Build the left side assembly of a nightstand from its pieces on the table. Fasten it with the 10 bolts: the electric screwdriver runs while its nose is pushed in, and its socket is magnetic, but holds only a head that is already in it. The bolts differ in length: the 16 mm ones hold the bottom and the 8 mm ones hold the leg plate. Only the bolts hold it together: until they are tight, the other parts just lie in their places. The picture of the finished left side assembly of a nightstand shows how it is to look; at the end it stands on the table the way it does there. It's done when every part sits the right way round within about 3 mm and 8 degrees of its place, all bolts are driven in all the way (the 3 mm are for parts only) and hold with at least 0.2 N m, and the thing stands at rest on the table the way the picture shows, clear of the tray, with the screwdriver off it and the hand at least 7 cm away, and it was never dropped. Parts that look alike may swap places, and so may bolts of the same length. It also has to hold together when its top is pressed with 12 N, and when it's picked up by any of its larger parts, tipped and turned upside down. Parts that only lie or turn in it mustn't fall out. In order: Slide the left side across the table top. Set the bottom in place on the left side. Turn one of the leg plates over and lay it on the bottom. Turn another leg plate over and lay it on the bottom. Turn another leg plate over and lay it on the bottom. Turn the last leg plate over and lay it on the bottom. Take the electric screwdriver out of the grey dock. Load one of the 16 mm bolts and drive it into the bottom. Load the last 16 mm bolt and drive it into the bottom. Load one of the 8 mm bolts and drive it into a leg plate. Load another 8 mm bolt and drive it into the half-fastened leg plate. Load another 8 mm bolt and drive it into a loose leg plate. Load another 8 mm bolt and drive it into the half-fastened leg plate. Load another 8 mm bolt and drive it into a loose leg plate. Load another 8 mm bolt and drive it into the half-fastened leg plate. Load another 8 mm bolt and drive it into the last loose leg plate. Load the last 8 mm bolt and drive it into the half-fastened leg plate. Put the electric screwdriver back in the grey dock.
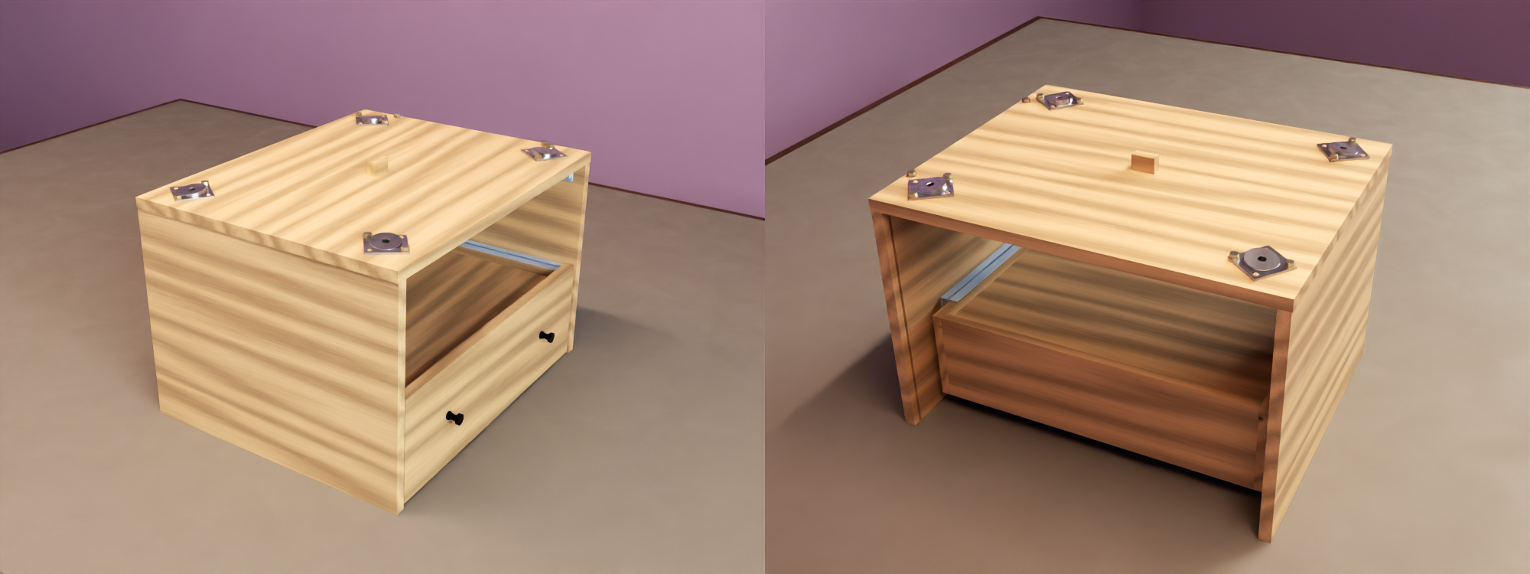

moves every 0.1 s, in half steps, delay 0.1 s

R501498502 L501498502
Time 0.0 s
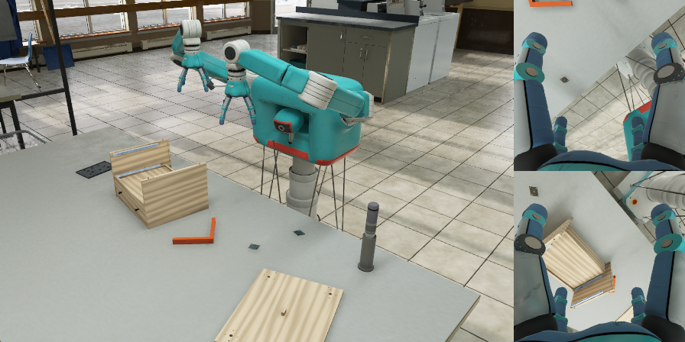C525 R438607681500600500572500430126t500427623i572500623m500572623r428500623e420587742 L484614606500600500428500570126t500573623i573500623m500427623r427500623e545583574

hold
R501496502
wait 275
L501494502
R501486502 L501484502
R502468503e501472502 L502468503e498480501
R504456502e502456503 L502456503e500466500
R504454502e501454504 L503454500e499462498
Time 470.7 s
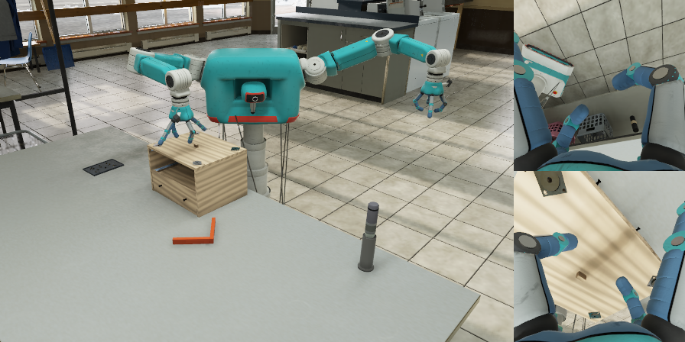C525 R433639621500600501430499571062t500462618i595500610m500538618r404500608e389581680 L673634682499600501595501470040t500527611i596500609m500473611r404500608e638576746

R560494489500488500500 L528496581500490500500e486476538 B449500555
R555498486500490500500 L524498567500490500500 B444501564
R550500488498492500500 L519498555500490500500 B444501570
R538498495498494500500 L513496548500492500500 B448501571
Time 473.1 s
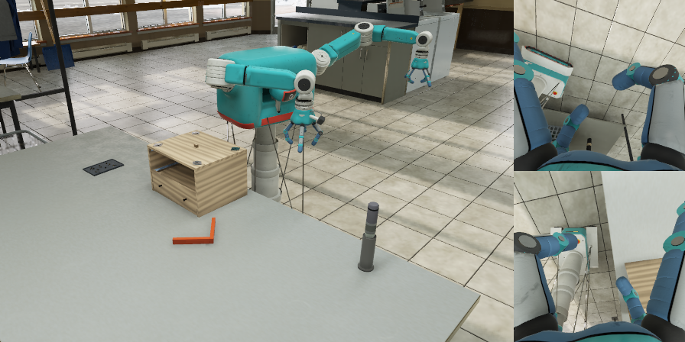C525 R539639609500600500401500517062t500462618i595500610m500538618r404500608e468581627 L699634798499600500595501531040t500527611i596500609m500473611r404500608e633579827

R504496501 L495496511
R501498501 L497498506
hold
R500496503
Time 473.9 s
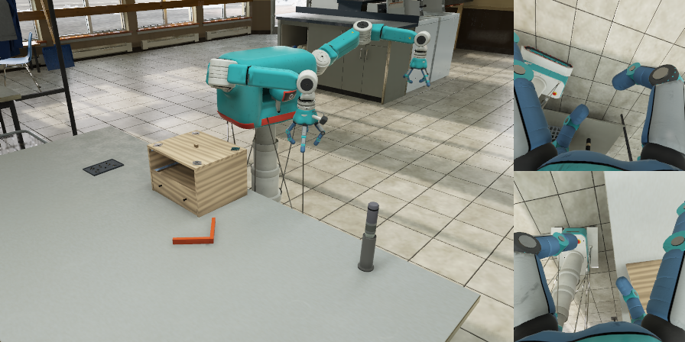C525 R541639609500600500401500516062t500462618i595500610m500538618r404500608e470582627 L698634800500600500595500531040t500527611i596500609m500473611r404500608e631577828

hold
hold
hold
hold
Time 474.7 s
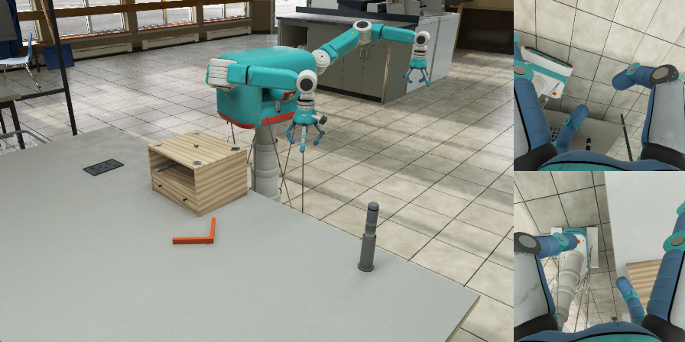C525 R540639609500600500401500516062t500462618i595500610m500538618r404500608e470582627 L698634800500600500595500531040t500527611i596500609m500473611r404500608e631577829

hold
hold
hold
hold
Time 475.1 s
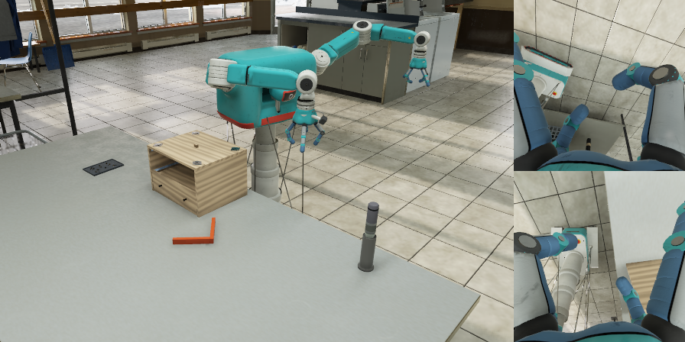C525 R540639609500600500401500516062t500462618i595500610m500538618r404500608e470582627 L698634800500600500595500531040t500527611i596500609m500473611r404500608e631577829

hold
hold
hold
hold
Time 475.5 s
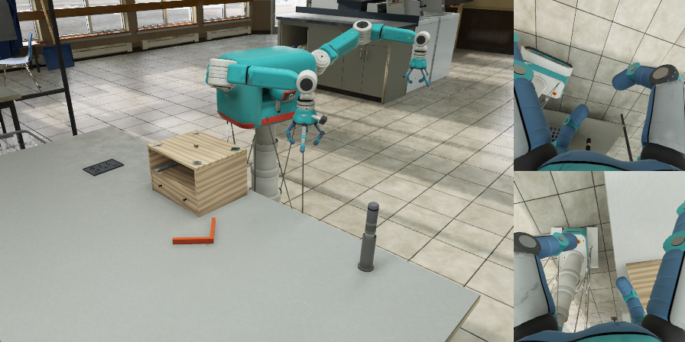C525 R540639609500600500401500516062t500462618i595500610m500538618r404500608e470582627 L698634800500600500595500531040t500527611i596500609m500473611r404500608e631577829

hold
hold
hold
hold
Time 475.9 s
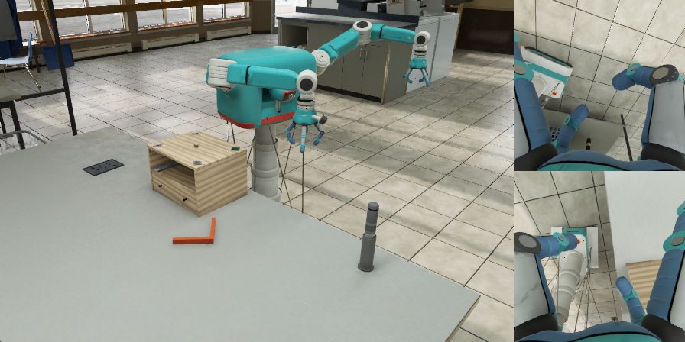C525 R540639609500600500401500516062t500462618i595500610m500538618r404500608e470582627 L698634800500600500595500531040t500527611i596500609m500473611r404500608e631577829

hold
hold
hold
hold
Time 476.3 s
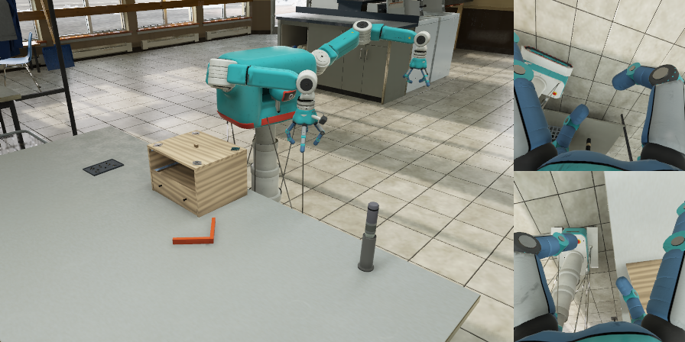C525 R540639609500600500401500516062t500462618i595500610m500538618r404500608e470582627 L698634800500600500595500531040t500527611i596500609m500473611r404500608e631577829

hold
hold
hold
hold
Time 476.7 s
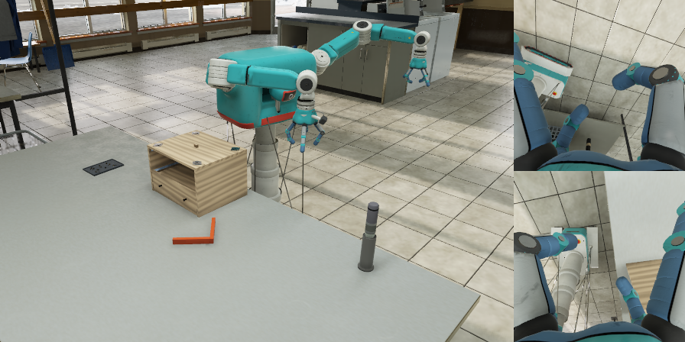C525 R540639609500600500401500516062t500462618i595500610m500538618r404500608e470582627 L698634800500600500595500531040t500527611i596500609m500473611r404500608e631577829

R497496500 L500496497 B501500496
R489496497500502500500 L503496489500502500500 B502500489
R477498495500504500500 L508498472500504500500 B503500480
R466496496500506500500 L507498460500506500500 B504499472
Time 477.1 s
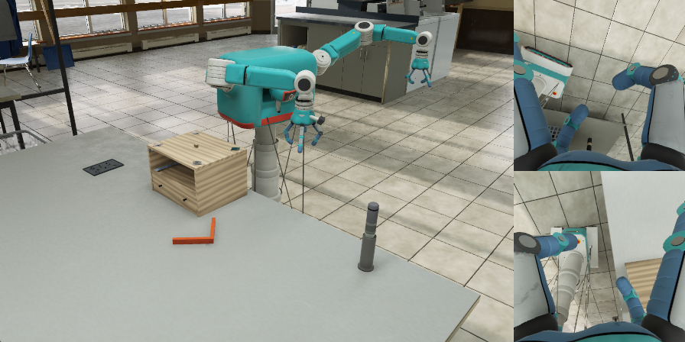C525 R537639608500600500402500519062t500462618i595500610m500538618r404500608e468582627 L700634794500600500596500529040t500527611i596500609m500473611r404500608e633577827

R463498496500508500500 L505498456500508500500 B506498466
R464498496500508500500 L504498456500508500500 B507497460
R467498493500506500500 L503496456500506500500 B508496454
R467496497500506500500 L499496459500504500500 B509495448
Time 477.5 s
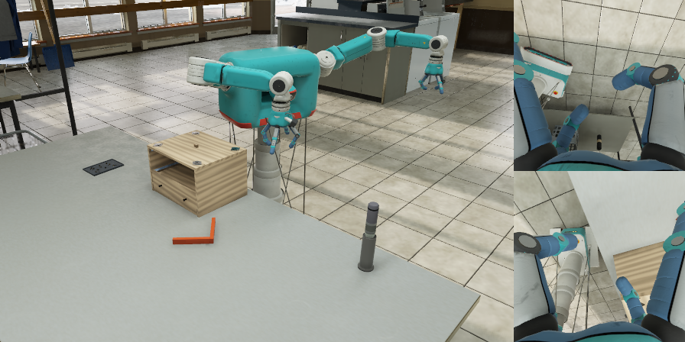C525 R516639604500600500406500534062t500462618i595500610m500538618r404500608e452581631 L706634762499600500599501513040t500527611i596500609m500473611r404500608e646582808

R471498499 L495496465501504498500 B511493446
R475498498500504500500 L494498472500504500500 B512491443
R479498497 L490498478500504500500 B512490443
R484496501 L490498488 B513488442
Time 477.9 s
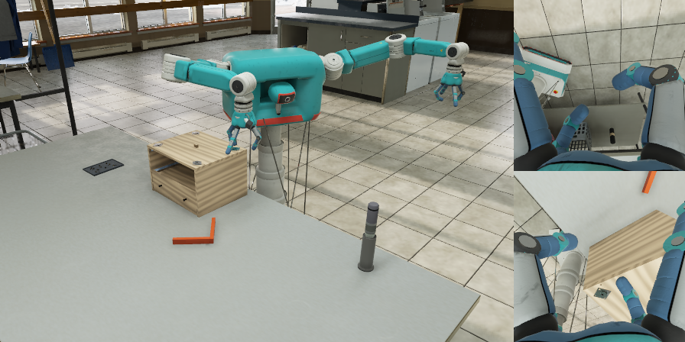C525 R488639603500600500415500553062t500462618i595500610m500538618r404500608e428581643 L707634719500600500600500493040t500527611i596500609m500473611r404500608e660585774

R486494503500502500500 L491496492 B514485438
R483498500 L488496487500502500500 B516483439
R485500500 L488498490 B517481438
R489498502 L491498496 B517479438
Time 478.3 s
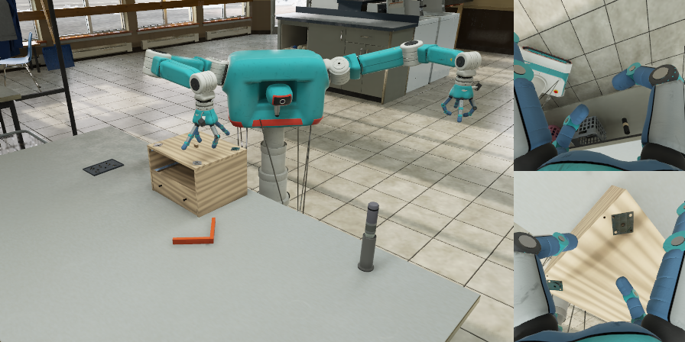C525 R452639609500600500433500574062t500462618i595500610m500538618r404500608e407581662 L694634661500600500594500465040t500527611i596500609m500473611r404500608e666585734

R489496502 L490498498 B517476438
R488496503 L488496501 B518474438
R488498501 L490496502 B517472438
R490498500 L490498504 B516470439
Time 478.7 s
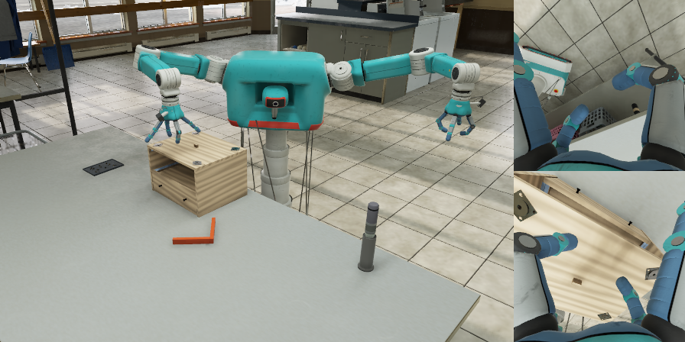C525 R421639622500600500453500588062t500462618i595500610m500538618r404500608e393581685 L669634613500600500582500443040t500527611i596500609m500473611r404500608e662585690

R492496503 L493496509 B516467442
R496496499 L498496512500498500500 B515465445
R497498495500498500500 L498498513 B514463447
R497498497 L502498516500498500500 B513460450
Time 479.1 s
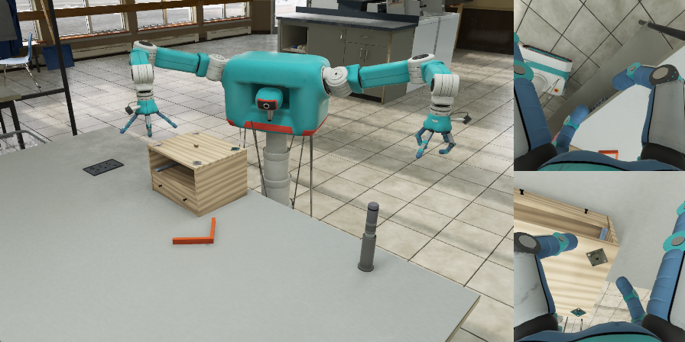C525 R397639640500600500474500597062t500462618i595500610m500538618r404500608e385581708 L636634575500600500567500426040t500527611i596500609m500473611r404500608e648584651

R498496494500496500500 L506496517500496500500 B512458456
R499496492500496500500 L510496520500496500500 B510456461
R503496488500496500500 L516496521500496500500 B509454466
R504496485500496500500 L520496522498496501500 B507452471
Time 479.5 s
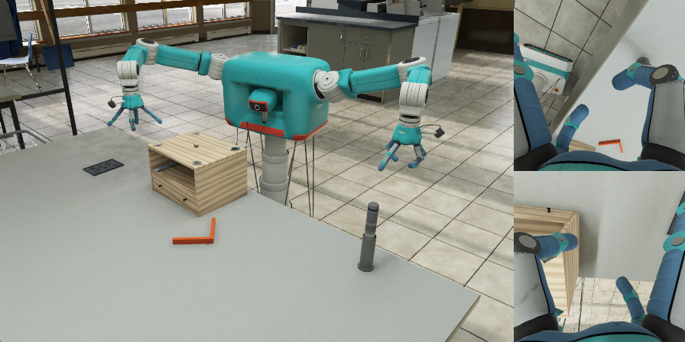C525 R382639654500600500489500599062t500462618i595500610m500538618r404500608e383582727 L608634553500600500555500417040t500527611i596500609m500473611r404500608e631581622

R502498483500494500500 L521496523498494501500 B506450478
R504496484500494500500 L526498524500494500500 B504449484
R507496477500494500500 L530498521500494500500 B503447491
R508496476500494500500 L532496522500494500500 B501446498
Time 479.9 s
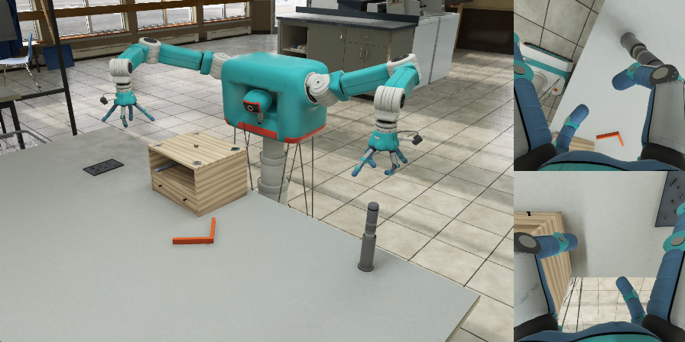C525 R373639665500600500499500600062t500462618i595500610m500538618r404500608e384582736 L587634541500600500547500412040t500527611i596500609m500473611r404500608e618577608

R507496475498494501500 L534496520500494500500 B499445506
R513494476498494501500 L536496523500494500500 B497445508
R510494486 L525496519
R504498502 L504496502
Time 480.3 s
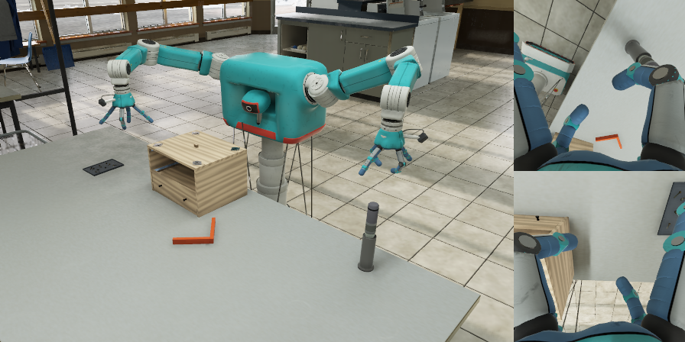C525 R373639658500600499494501600062t500462618i595500610m500538618r404500608e384583730 L594634545500600500551500414040t500527611i596500609m500473611r404500608e619572613

R488500525500506500500 L471500485501506502500
R487500528500506500500 L466498484
R500496510 L491496497
R509494489500496500500 L520496508500498500500
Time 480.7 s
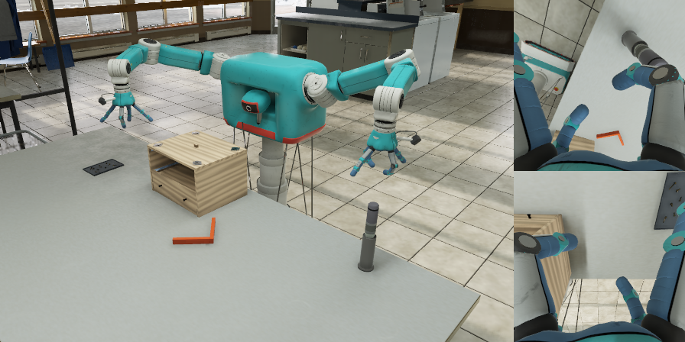C525 R372639664500600500499500600062t500462618i595500610m500538618r404500608e384583735 L587634542500600500548501412040t500527611i596500609m500473611r404500608e617573609

R509494481 L529496514500496500500
R504498488500498500500 L517498510
R503498493 L506498505500498500500
R504496502 L502498503
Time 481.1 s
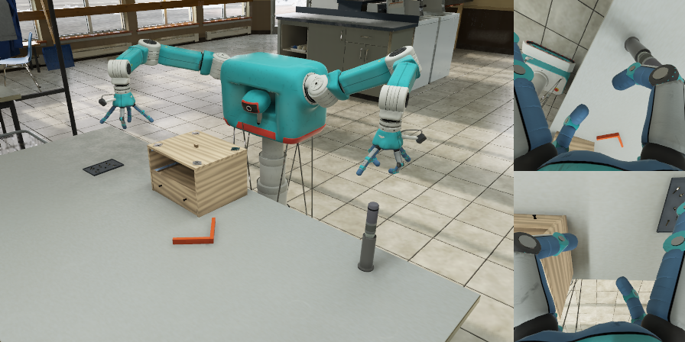C525 R373639660500600500496500600062t500462618i595500610m500538618r404500608e384583732 L592634544500600500550501413040t500527611i596500609m500473611r404500608e618571612

B500500499
R498498504 L497496499500502500500
R497500502 L498498497
R500496507500502500500 L493498497500502500500
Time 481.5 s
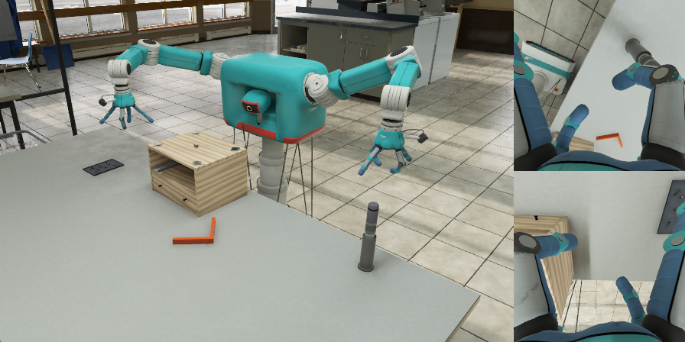C525 R373639659500600500495500600062t500462618i595500610m500538618r404500608e384583731 L593634545500600500550501414040t500527611i596500609m500473611r404500608e618571613

hold
R501496502500500500500 L502496503t500502500m500498500
R502500496500498500500 L502496499
L500496493
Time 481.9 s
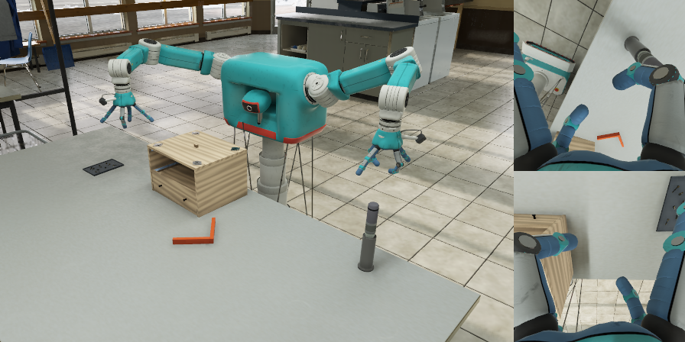C525 R373638661500600500497500600062t500462618i595500610m500538618r404500608e384583732 L592634544500600500549500413040t500527611i596500609m500473611r404500608e618572611

R502496499 L496494483500502500500t500506503m500494503
R502494499 L492492474500504500500t500505503m500499500
R502496499 L483492461500506500500t500505504m500492507
L477492453500506500500t500506507m500493507
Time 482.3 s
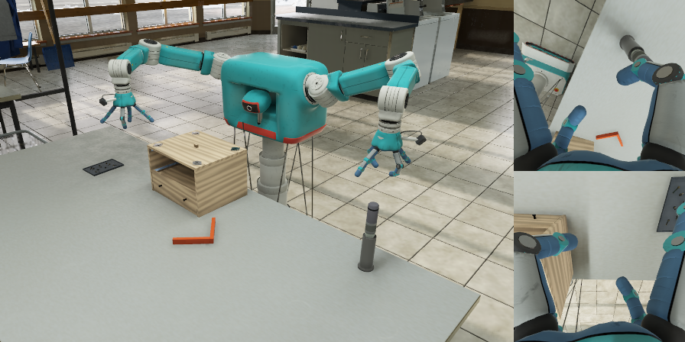C525 R373639660500600500496500600062t500462618i595500610m500538618r404500608e384583732 L590633539500600501547501412050t500533614i596500609m500469612r404500608e617575608

L473494448500508500500t500508507m500490509
L472498446498508501500t500508505m500492504
L473506448497508500500t500504503m500494504
L476512456499508498500t500510502m500489502
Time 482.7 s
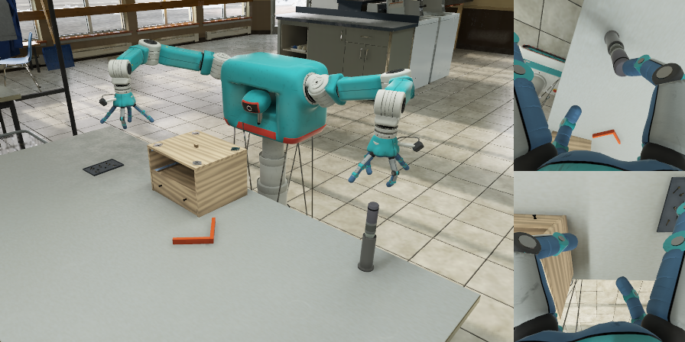C525 R373639660500600500496500600062t500462618i595500610m500538618r404500608e384583732 L584633528499600500542501409070t500541621i596500609m500458621r404500608e610585597

L482514467499506498500
L491512480t500508501m500494500
L496506491500502500500
hold
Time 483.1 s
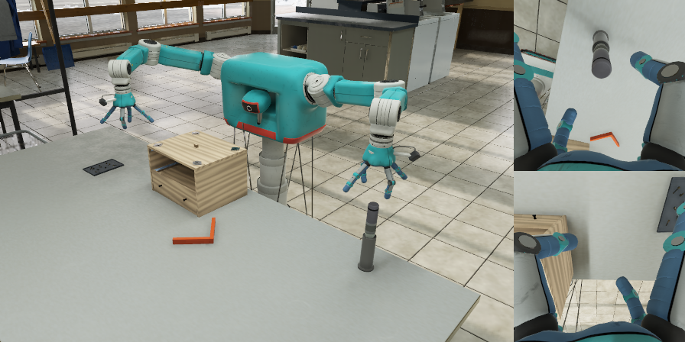C525 R373639660500600500496500600062t500462618i595500610m500538618r404500608e384583732 L581636521500600500539500408088t500550623i596500609m500449623r404500608e603591590

hold
hold
hold
hold
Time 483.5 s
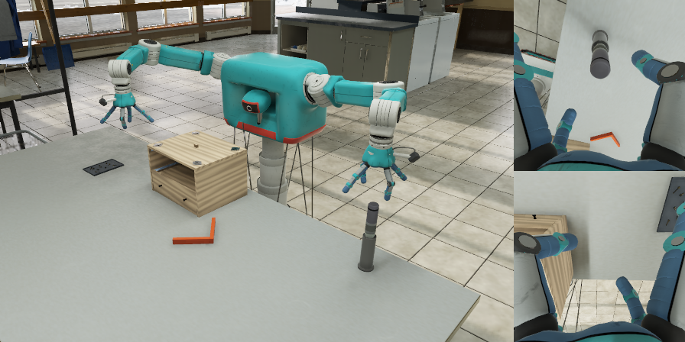C525 R373639660500600500496500600062t500462618i595500610m500538618r404500608e384583732 L580637521500600501538501408090t500552623i596500609m500448623r404500608e602592589

hold
Lt500502501i498500502m500497501r502500503
Lt500509501i491500507m500491501r509500507
Lt500513501i482500512m500484501r518500512
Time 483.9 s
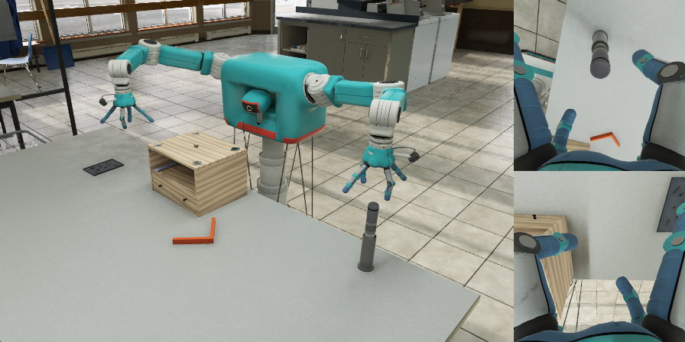C525 R373639660500600500496500600062t500462618i595500610m500538618r404500608e384583732 L580637521500600501538500408094t500554624i595500610m500446624r405500609e602592589

Lt500516499i480500512m500483499r520500512
Lt500510499i485500508m500488499r515500509
Lt500507499
Lr504500502
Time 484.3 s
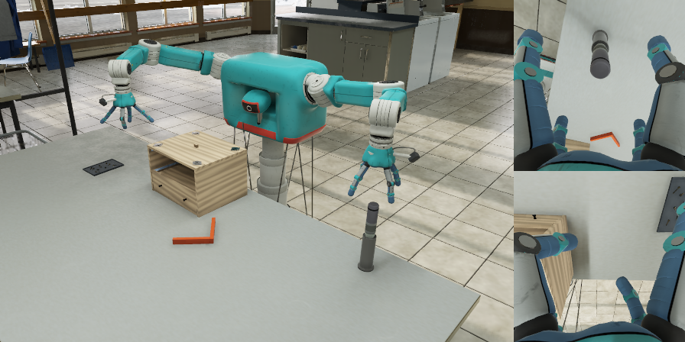C525 R373639660500600500496500600062t500462618i595500610m500538618r404500608e384583732 L580637521500600501538500408126t500569624i576500622m500429624r423500621e602592589

hold
hold
hold
hold
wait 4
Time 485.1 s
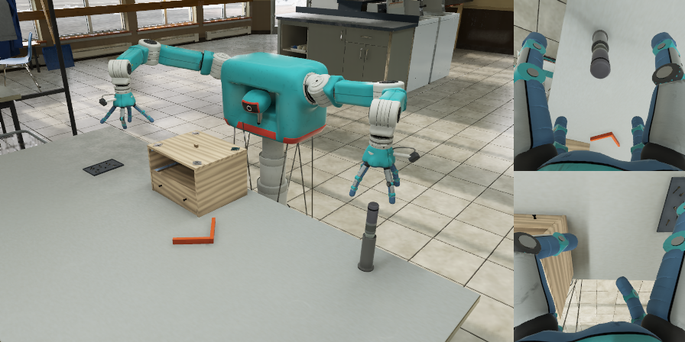C525 R373639660500600500496500600062t500462618i595500610m500538618r404500608e384583732 L580637521500600501538500408126t500573623i573500623m500427623r427500623e602592589

hold
hold
hold
L503498500
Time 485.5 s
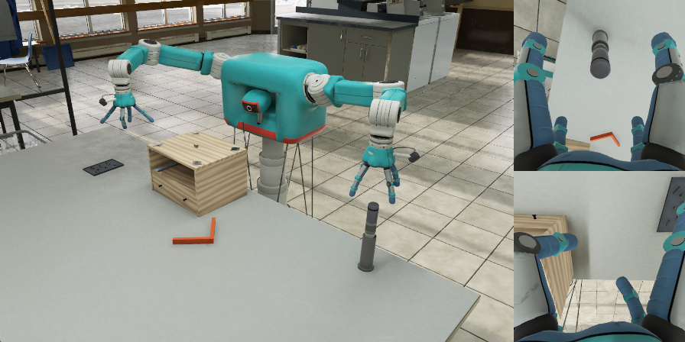C525 R373639660500600500496500600062t500462618i595500610m500538618r404500608e384583732 L580637521500600501538500408126t500573623i573500623m500427623r427500623e602592589

L503504500
L503514500497500500500
L500524500
L503530500
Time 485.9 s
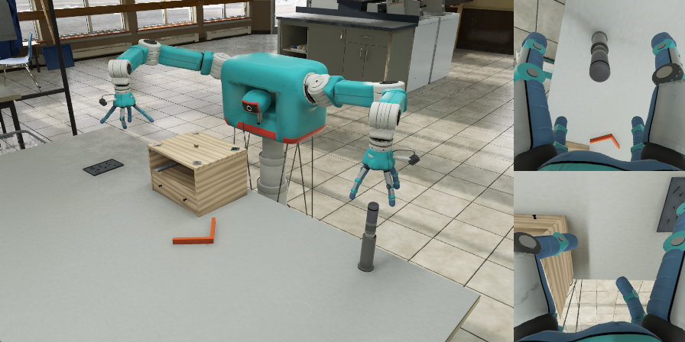C525 R373639660500600500496500600062t500462618i595500610m500538618r404500608e384583732 L580639521500600500538500408126t500573623i573500623m500427623r427500623e603592590

L501538502499500498500
L500542500
L503546500
L503548500
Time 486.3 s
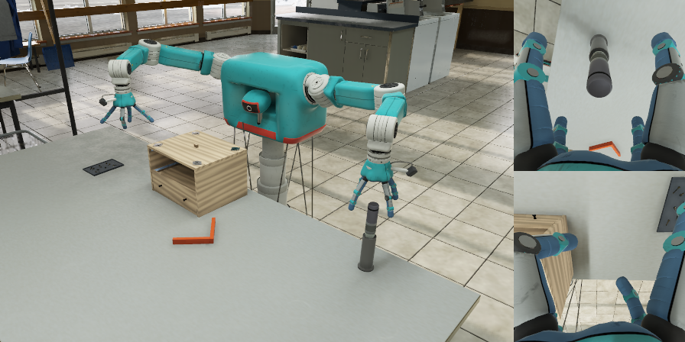C525 R373639660500600500496500600062t500462618i595500610m500538618r404500608e384583732 L580647521501600499538499408126t500573623i573500623m500427623r427500623e604594590

L503548500
L501544502
L501540502
L500534500
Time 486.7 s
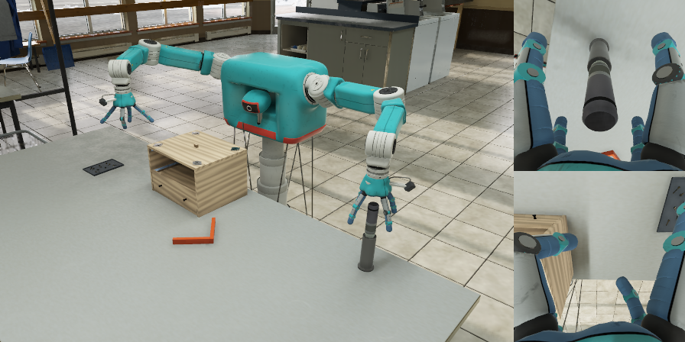C525 R373639660500600500496500600062t500462618i595500610m500538618r404500608e384583732 L581660521501600499538499408126t500573623i573500623m500427623r427500623e604598589

L502528499
L501520502
L501514502
L501510502
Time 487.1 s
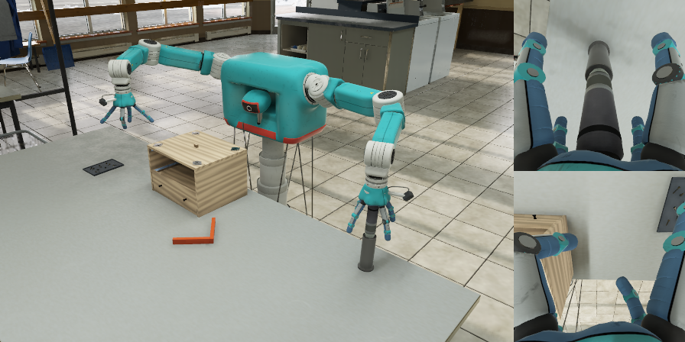C525 R373639660500600500496500600062t500462618i595500610m500538618r404500608e384583732 L581666521501600499538499408126t500573623i573500623m500427623r427500623e604601589

L503506500
hold
hold
hold
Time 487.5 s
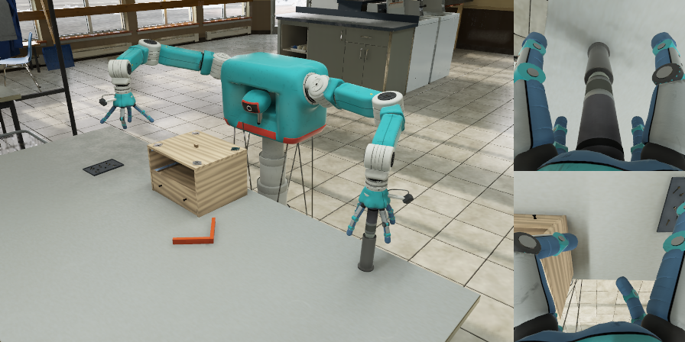C525 R373639660500600500496500600062t500462618i595500610m500538618r404500608e384583732 L581668520501600499538499408126t500573623i573500623m500427623r427500623e603602589

hold
hold
hold
hold
